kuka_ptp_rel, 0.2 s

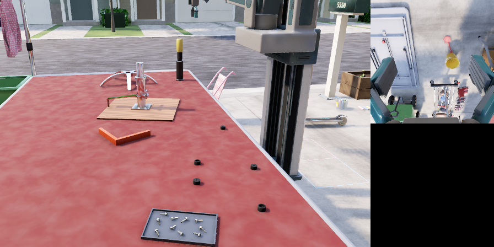R joints 80 97 211 223 0 -97 -80, 212 -873 299, 0 0 -100, 0 100 0, 96. Torso joints 694. Base. Camera 786 1658 456, -18 -91 -36, -98 20 0

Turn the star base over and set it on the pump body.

PTP_REL {A1 -0.89, A2 -0.12, A3 -5.6, A4 -5.7, A5 -0.46, A6 -0.08, A7 0.08}
GRIP(56.0)
